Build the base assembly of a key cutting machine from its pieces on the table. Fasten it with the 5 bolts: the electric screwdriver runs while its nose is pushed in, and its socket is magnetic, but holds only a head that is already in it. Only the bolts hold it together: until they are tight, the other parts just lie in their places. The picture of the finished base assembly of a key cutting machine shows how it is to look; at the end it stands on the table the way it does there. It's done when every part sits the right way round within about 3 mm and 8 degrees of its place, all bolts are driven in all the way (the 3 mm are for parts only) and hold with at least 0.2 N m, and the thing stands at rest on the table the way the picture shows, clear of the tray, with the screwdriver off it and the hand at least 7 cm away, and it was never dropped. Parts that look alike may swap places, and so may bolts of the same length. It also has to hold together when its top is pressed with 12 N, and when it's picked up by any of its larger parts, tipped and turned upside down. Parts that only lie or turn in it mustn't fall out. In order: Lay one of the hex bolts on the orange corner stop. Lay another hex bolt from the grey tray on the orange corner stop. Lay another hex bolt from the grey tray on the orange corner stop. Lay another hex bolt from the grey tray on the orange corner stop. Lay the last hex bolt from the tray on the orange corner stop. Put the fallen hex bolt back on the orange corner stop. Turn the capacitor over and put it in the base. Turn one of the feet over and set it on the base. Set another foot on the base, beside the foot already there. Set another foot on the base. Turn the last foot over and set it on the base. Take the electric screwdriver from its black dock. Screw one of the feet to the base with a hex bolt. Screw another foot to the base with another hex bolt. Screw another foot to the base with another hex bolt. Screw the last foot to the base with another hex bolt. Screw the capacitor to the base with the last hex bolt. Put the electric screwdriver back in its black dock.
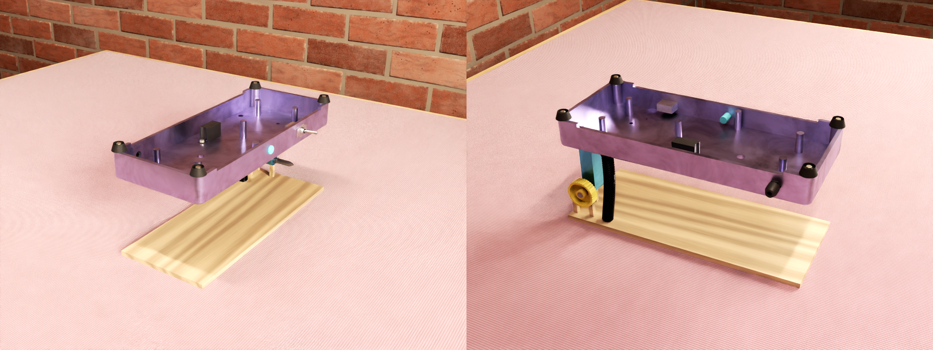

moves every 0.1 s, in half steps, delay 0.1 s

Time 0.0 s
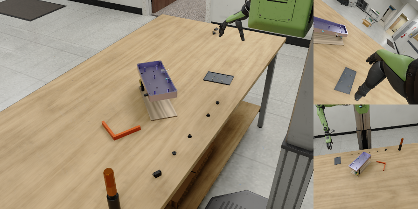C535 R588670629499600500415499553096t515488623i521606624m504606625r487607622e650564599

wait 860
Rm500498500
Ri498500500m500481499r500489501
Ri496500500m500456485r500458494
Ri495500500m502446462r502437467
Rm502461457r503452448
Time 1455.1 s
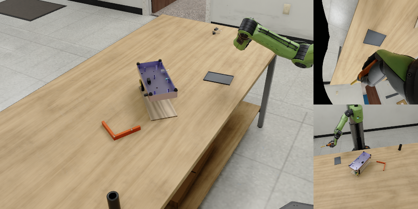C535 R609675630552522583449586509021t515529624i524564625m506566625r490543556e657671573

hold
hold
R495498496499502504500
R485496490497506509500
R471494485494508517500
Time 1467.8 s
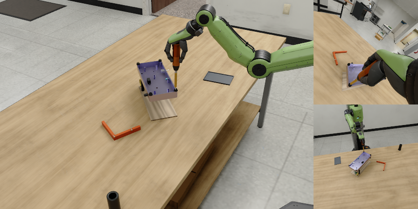C535 R515658551495600500406495534021t515529624i523563625m507566625r490543556e595655530

hold
Ri499492498
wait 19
Rt501522493
Rm499488495
hold
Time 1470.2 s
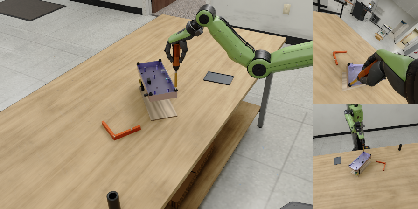C535 R515658551495600500406495534021t515529624i523563625m507566625r490543556e595655530

hold
hold
hold
hold
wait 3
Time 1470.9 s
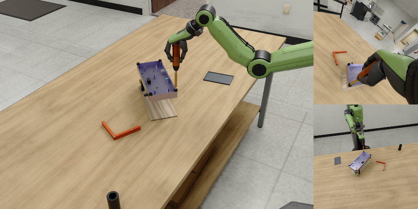C535 R515658551495600500406495534021t515529624i523563625m507566625r490543556e595655530

hold
hold
hold
hold
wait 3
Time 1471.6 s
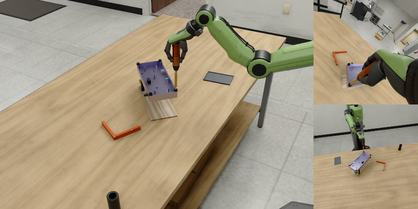C535 R515658551495600500406495534021t515529624i523563625m507566625r490543556e595655530

hold
hold
hold
hold
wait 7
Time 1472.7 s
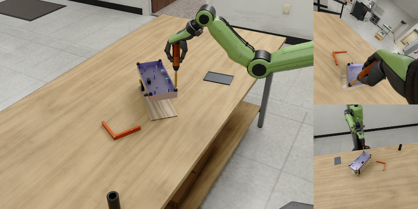C535 R515658551495600500406495534021t515529624i523563625m507566625r490543556e595655530

hold
hold
hold
hold
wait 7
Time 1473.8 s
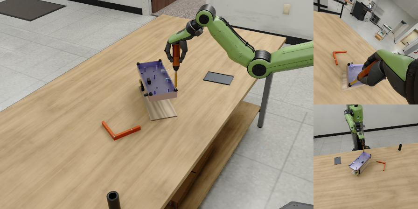C535 R515658551495600500406495534021t515529624i523563625m507566625r490543556e595655530

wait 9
Ri498493498
Rt502522493
hold
hold
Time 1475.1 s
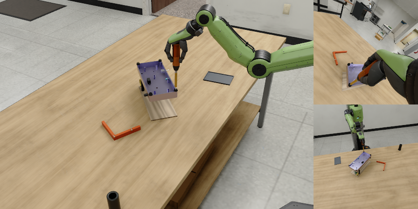C535 R515658551495600500406495534021t515529624i523564625m506566625r490543556e595655530

Rt500521493
hold
hold
hold
